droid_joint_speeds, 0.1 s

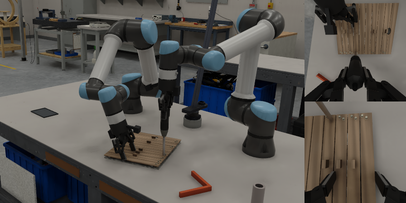R joints 25 35 95 128 69 -84, 545 45 30, -17 30 -94, 94 32 -6, 85. L joints 18 -4 113 109 90 -54, 441 158 218, 1 -1 -100, -95 -32 -1, 35. Camera 1555 1042 698, -72 -62 -29, -66 75 3

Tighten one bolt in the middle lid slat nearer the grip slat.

[0.00, 0.00, 0.00, 0.00, 0.00, 0.00, 0.00, 0.00, 0.00, 0.00, 0.00, 0.00, 0.00, 0.71]
